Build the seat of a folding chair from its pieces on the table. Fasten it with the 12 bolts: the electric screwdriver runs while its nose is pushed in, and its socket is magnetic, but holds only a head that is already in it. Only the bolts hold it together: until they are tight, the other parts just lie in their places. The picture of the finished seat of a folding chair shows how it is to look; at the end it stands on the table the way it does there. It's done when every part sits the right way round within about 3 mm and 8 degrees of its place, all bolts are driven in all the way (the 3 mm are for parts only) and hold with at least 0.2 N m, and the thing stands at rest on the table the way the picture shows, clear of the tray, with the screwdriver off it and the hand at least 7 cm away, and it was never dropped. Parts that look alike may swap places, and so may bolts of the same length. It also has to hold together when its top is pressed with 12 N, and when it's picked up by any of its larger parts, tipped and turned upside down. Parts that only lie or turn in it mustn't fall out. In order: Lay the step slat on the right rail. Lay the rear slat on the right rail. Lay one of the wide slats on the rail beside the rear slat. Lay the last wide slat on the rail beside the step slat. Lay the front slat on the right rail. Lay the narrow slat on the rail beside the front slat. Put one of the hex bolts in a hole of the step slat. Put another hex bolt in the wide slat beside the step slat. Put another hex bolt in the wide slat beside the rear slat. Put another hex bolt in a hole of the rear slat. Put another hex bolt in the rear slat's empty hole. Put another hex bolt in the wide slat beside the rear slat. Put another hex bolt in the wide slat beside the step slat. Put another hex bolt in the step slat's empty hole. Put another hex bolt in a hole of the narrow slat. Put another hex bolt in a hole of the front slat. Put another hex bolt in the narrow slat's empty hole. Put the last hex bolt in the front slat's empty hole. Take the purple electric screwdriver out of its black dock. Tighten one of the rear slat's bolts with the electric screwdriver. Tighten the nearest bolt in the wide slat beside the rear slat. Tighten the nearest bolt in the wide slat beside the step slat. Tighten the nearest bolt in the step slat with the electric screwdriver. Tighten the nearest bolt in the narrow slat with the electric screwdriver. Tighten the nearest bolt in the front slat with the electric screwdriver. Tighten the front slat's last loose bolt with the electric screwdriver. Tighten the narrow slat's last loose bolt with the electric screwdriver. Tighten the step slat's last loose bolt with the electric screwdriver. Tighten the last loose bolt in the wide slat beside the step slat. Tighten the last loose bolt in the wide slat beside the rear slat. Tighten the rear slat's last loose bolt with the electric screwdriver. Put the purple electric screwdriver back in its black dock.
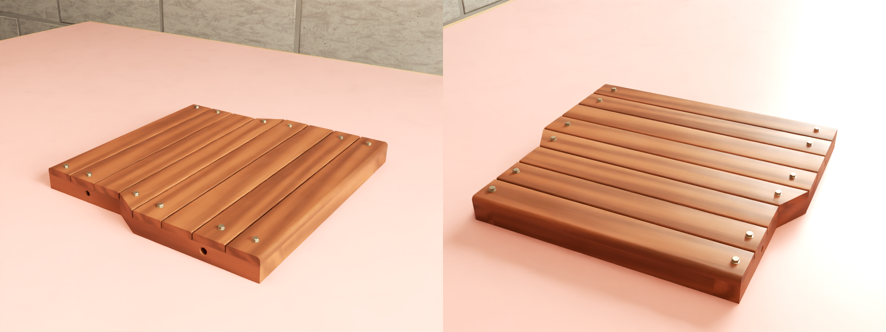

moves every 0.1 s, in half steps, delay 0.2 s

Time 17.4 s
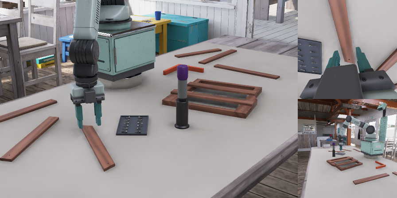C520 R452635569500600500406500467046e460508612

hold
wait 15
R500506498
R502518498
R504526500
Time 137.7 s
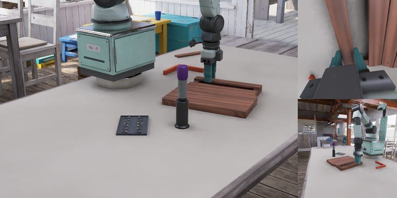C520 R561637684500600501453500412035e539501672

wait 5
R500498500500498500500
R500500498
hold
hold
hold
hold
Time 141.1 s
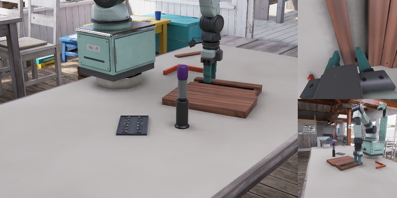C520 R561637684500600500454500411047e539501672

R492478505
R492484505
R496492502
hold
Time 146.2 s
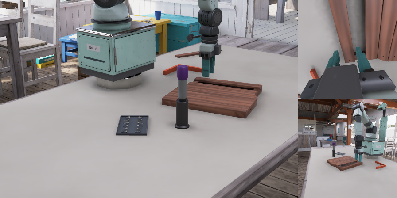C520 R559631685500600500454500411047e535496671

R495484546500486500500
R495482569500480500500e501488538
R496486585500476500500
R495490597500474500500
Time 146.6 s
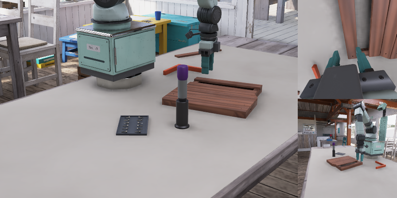C520 R559629690500600500459500409047e535494675

R493492603500472500500
R493494603500472500500
R493498601500472500500
R493498603500472500500
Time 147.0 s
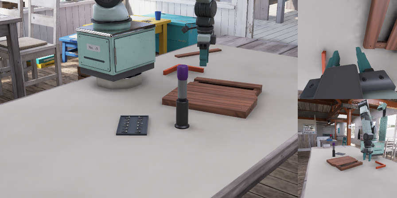C520 R557626710500600500477500403047e536492687

R495498603500474500500e512516549
R495500603500476500500
R497504602500476500500
R495506603500476500500
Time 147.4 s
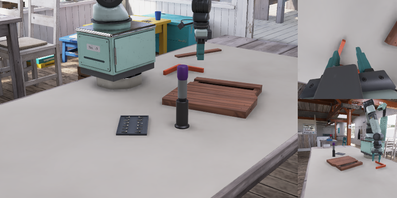C520 R556626731500600500497500400047e538494700

R493506603502476500500
R491508601502478500500
R491508599500480500500
R489508601500480500500
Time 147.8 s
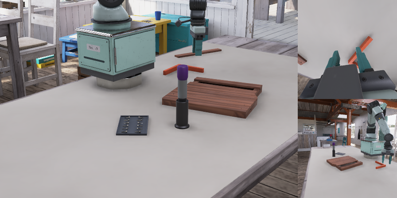C520 R555627753500600500515500401047e540500712

R485510603500480500500
R483512601500480500500e500542558
R480510604502480500500
R481512598502482500500
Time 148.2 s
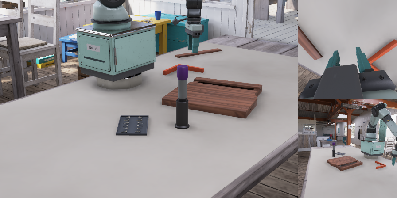C520 R553628772499600500528500404047e540507724

R481516594500484498500
R482520580500486498500
R485520563500490500500
R491518539502494500500
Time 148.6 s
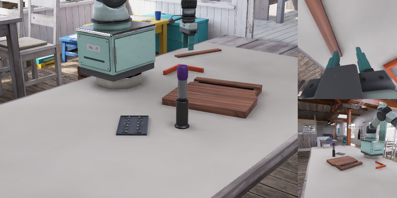C520 R548631796500600500542500409047e538517737

R493514519502496500500
R498508504
hold
hold
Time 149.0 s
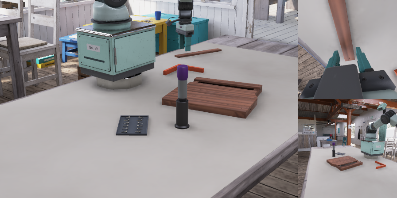C520 R545635805500600500547500412047e537523744

R500500500
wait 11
R504508502
R508516503
R512522505
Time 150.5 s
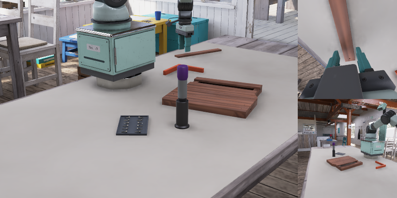C520 R545636805500600500547500412047e537523744

R513526507
R510520505
R506510502
R502504500
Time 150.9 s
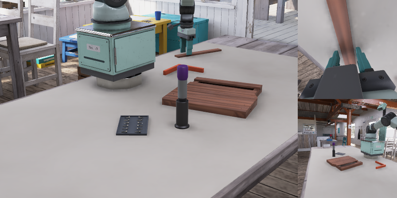C520 R548641806499600500548500412047e537528746

hold
R500502500
hold
hold
hold
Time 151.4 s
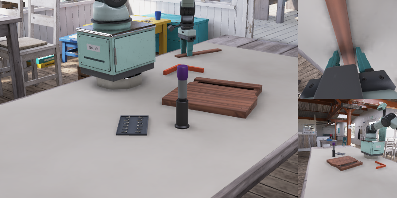C520 R548642807500600500547500412047e537529746

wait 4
R500500500500500500460
R500500500500500500460
R500500500500500500460
R500500500500500500465
hold
hold
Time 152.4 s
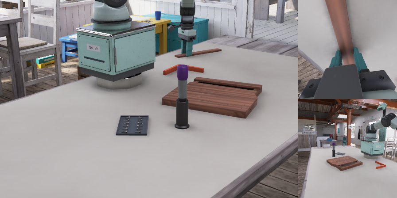C520 R548642807500600500548500412035e537529746

hold
R500494500
R500488500e502496496
R498480502
R498476500
R500478500
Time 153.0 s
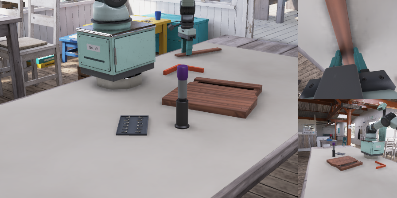C520 R548640807500600500548500412034e537528746

R500484500
hold
R500498500
R500500500
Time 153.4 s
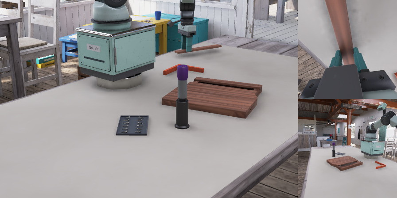C520 R548636807500600500547500412034e537525744

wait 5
R500498500
R502494496
R503488488500502500500
R506482469500504500500
R510478449500508500500
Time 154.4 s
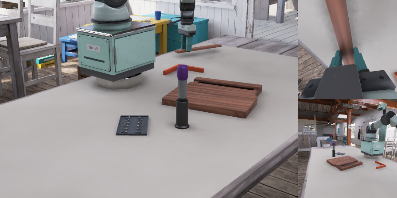C520 R548635806500600500548500412034e537525744

R517478427500512500500
R520480412498514500500e516458439
R521484402498516500500
R519488402500516500500
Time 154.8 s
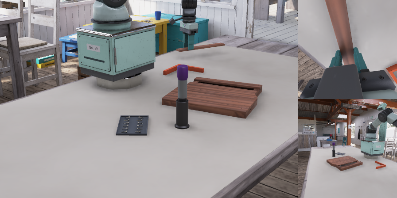C520 R550631796500600500543500410034e539517737

R515490401500518500500
R513488397500518500500
R507488397500518500500
R505490397498520500500
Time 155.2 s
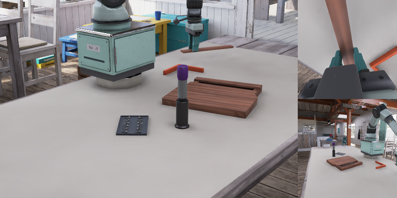C520 R554628775500600500531500405034e541508723

R504494393498520500500
R504498395500520502500e497476436
R502498396500522502500
R501498398500524500500
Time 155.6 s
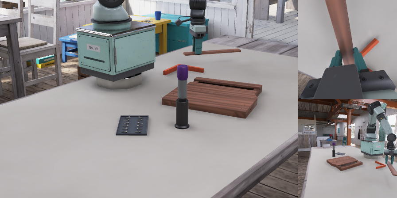C520 R556626753500600500517500402034e540500711

R498498396498524500500
R496498394498524500500
R496498392500524500500e487482437
R496498394500526500500
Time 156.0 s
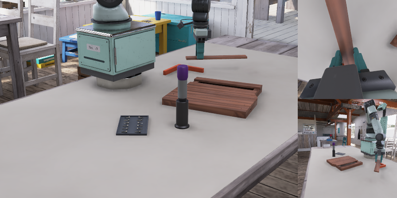C520 R556626734500600500503500400034e538495699

R498502396500528500500
R498504394498528500500
R501506400498526500500
R501508402500526500500
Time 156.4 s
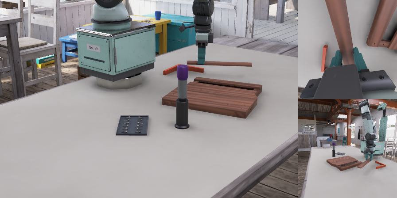C520 R555626708499600500481500402034e535492686

R501514402500526500500
R501518410500524500500
R503522430500518500500
R502524452498512500500
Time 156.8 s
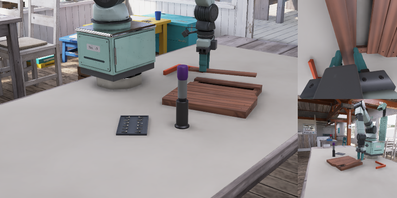C520 R556628690499600500465500406034e533492673

R502520474498506498500
R503514490
R502506498500502500500
hold
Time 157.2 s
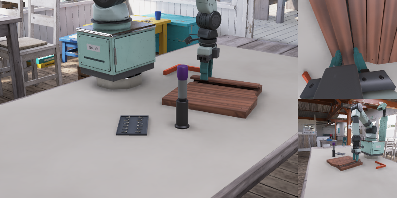C520 R556633676499600500454499411034e534496666

hold
hold
hold
hold
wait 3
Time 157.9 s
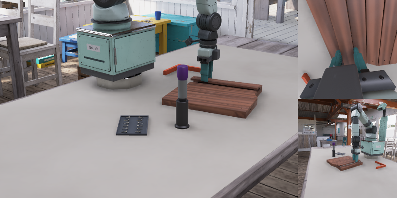C520 R556634676499600500453499412034e534497666

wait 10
R500502500502500500500
R500504500504500502500e496510472
R502506500
R500508500502500502500
R500508500
hold
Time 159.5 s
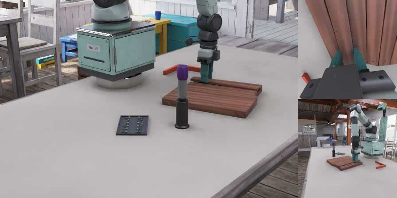C520 R556634676498600502453500412034e534499663

R500502500
R500502500
hold
hold
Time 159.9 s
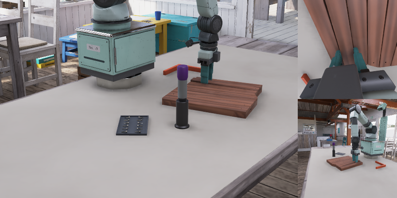C520 R556635676498600502453501412034e534499662

hold
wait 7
R500502502500500500515
R500502502500500500512
hold
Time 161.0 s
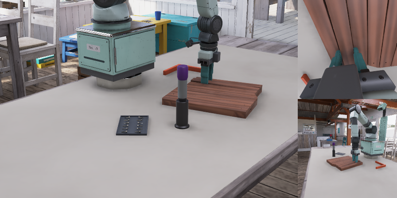C520 R557636676498600502453501412034e534500662

hold
R500498498
R500492498
R498484500
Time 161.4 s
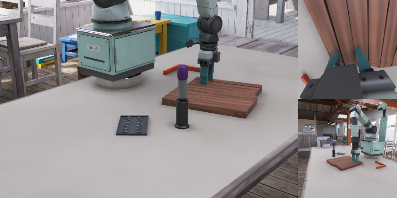C520 R557636676498600502453501412046e535500663

R494476504
R492472505
R490476503
R492484503
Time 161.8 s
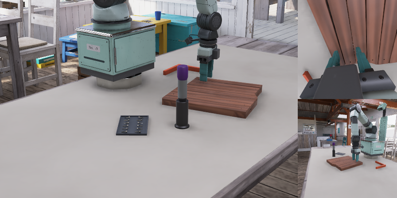C520 R556632676498600502453501412046e533497662

hold
hold
R500500500
hold
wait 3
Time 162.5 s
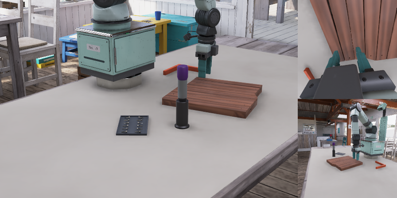C520 R555629677498600502453501412046e530494662

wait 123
R504498500
R510494497
R525490492500500500475
R549488484
R572490477498500500500
R590492471
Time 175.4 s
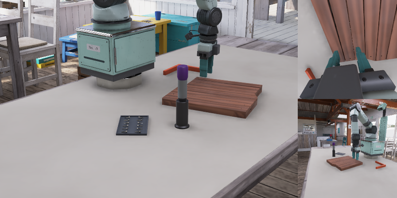C520 R557628676498600502453501412046e530494661

R602496468e514548467
R604500466500500498500
R604504464
R606506464498500498500
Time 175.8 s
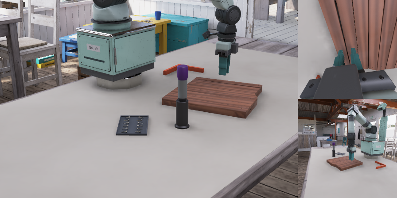C520 R575626670498600501453500412021e531502654

R598508465498500498500
R586512466
R568514473498500498500
R547510485e516542503
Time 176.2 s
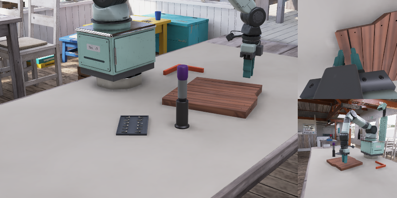C520 R597627663498600501453500412021e537515652

R525506492
hold
hold
R500500500
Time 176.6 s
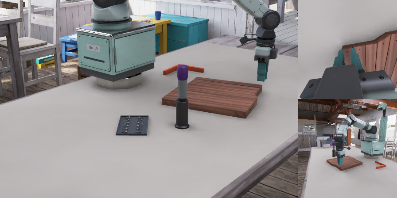C520 R607629659499600500453500412021e541525652

hold
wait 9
R498500502500500498493
R488504507
R475508514
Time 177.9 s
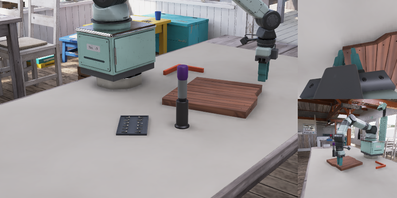C520 R608630659499600500453499412021e541525653

R461512521
R456514523
R467516516
R486514507
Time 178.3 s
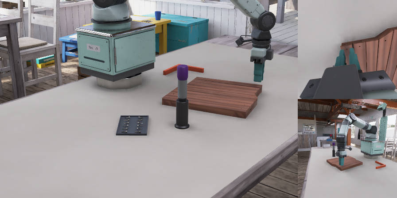C520 R603631662500600500453500412014e540521652

R498510502
hold
hold
hold
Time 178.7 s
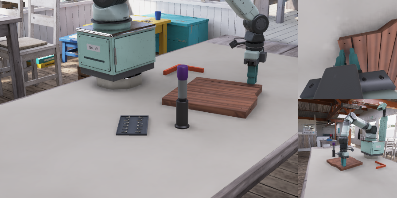C520 R599634664500600500453500412014e540520653

hold
R500502500
R500504498502500498500
R500506498
R500504500500500500500
R500504502
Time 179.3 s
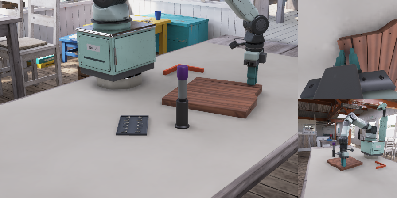C520 R599635663501600500453501412014e540520652

hold
R502504500
R502504500
R500504500
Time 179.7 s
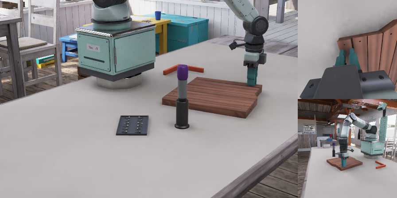C520 R599635664500600500453500412014e540521652

R500500500
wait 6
R500500498
R498502496
hold
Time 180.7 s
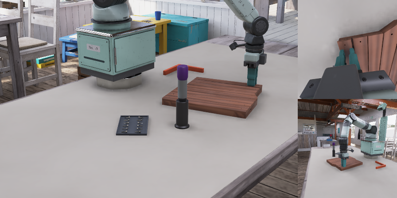C520 R599636664500600500453500412014e540521653

R498504496
R498504496
hold
R498502496
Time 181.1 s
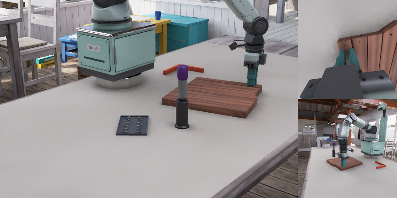C520 R599636663501600500453500412014e540521652

hold
R500500500
R500502502
R500502500
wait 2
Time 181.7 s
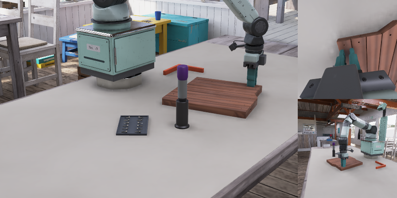C520 R599636663500600500453500412014e540521652

hold
R500500500500500500507
R500496500
R502486500
R516478493
R533474486
R541478483
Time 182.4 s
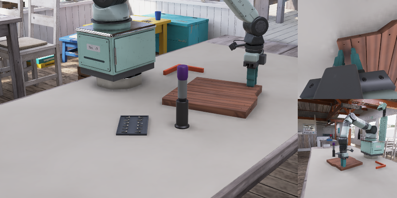C520 R599636663500600500453500412021e540521652

R541484483
R527492488
hold
hold
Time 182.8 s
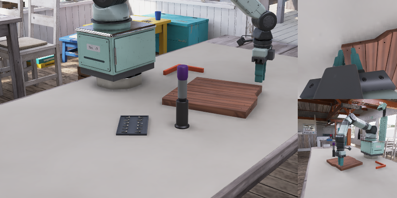C520 R607630659500600500453500412021e541523652

hold
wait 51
R498498498
R494494496
R481488493500498500492
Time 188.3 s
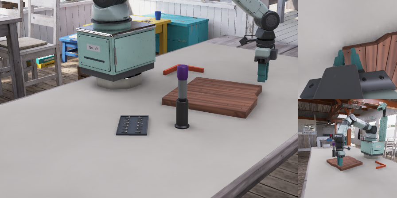C520 R608630659500600500453500412021e541524653

R461484487
R438484478500496500500
R418484472500494500500
R405488467500494502500e445444462
